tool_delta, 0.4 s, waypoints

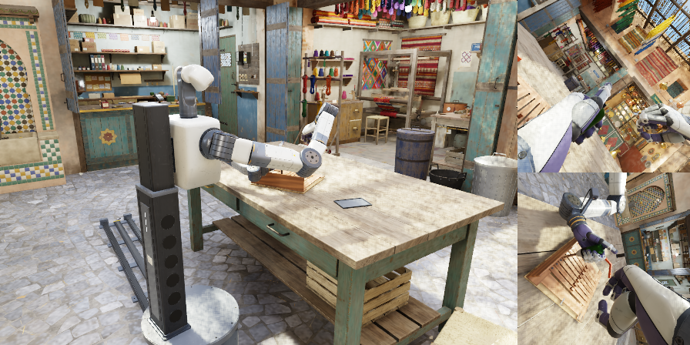R 267 366 1742, 25 86 44, -87 0 50, 1, tips 17 35 106, 18 59 108, 6 43 74, -10 40 66, -21 39 60. L 170 420 1770, 96 -23 -16, -11 19 -98, 0, tips 68 -94 79, 21 -44 87, 5 -35 77, -11 -32 73, -28 -43 76. Base. Camera 609, 0 28 96, 100 1 0

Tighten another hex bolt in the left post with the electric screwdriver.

R500500501500500500499t500501500i500500500m500500500r500500500l500500500 L502499500501500500500t496499501i500501496m500499494r500499496l500500498 B500500500
